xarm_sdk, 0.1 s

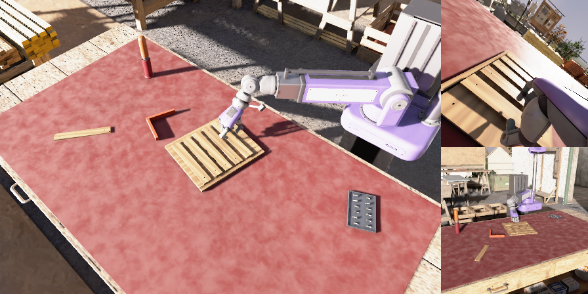R 499 -420 27, -1 4 -100, 98 -18 -1, 21, tips 17 20 106, 16 76 105, 6 35 83, -8 31 73, -18 31 65. Base. Camera 1235 149 1092, -48 -41 -77, -65 76 0
arm.set_servo_cartesian([499.3, -420.5, 27.3, -179.2, -2.4, 79.7])
arm.set_gripper_position(188)
arm.move_thumb(16.7, 19.9, 105.6)
arm.move_index(16.4, 76.1, 105.2)
arm.move_middle(6.3, 34.8, 83.2)
arm.move_ring(-8.1, 30.5, 73.5)
arm.move_little(-17.8, 31.1, 65.4)
base.move(0.0, 0.0, 0.0)

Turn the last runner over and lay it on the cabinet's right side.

arm.set_servo_cartesian([494.3, -455.2, 50.8, -178.5, -1.6, 78.7])
arm.set_gripper_position(221)
arm.move_thumb(16.4, 18.0, 106.5)
arm.move_index(15.9, 78.6, 105.2)
arm.move_middle(6.3, 35.8, 86.2)
arm.move_ring(-9.1, 31.6, 76.5)
arm.move_little(-17.8, 32.1, 67.4)
base.move(0.0, 0.3, 0.0)
